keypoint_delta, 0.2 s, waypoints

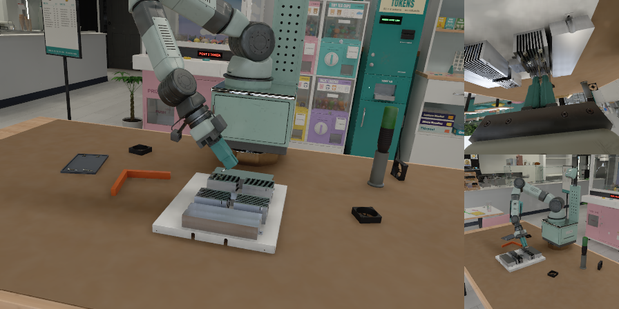R 18 327 878, 63 77 -14, 21 0 98, 6. Camera 428, 2 33 94, 100 -7 0

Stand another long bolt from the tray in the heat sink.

R500503500501500504499500495
